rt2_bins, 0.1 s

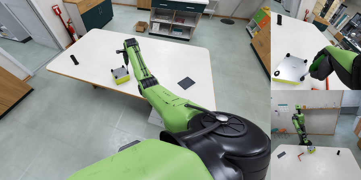R 736 -201 982, 1 2 -100, 99 -14 1, 28, tips 16 24 124, 24 66 125, 6 67 126, -10 43 56. Base. Head -22 56. Camera 115 -27 1505, 52 -21 -83, -38 -93 0

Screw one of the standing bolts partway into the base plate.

0 128 128 127 128 128 128 221 128 128 128 128 128 128 128 128 128 128 128 128 128 128 128 128 128
